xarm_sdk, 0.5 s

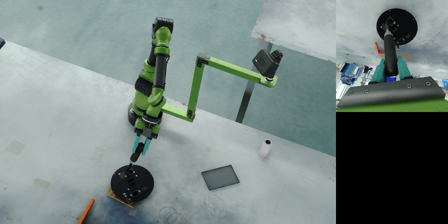R 336 112 962, 61 -5 -79, -27 93 -26, 31. Camera 1297 494 2383, -64 -19 -75, -37 92 9
arm.set_servo_cartesian([336.4, 112.2, 962.4, -161.9, 33.4, -153.6])
arm.set_gripper_position(279)

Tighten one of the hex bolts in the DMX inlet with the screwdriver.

arm.set_servo_cartesian([326.7, 145.2, 956.0, -149.6, 31.1, -146.3])
arm.set_gripper_position(3)
